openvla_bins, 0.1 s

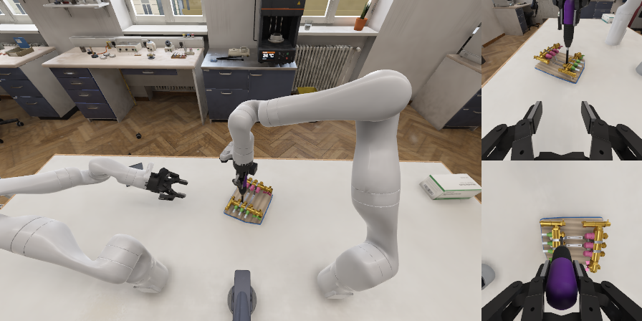R 8 85 766, 0 68 73, 44 -66 61, 35. L -260 125 818, 87 30 40, 6 73 -68, 60. Camera 826, 0 -68 -73

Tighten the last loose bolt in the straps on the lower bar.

128 128 128 128 128 128 0 128 128 128 128 128 128 179
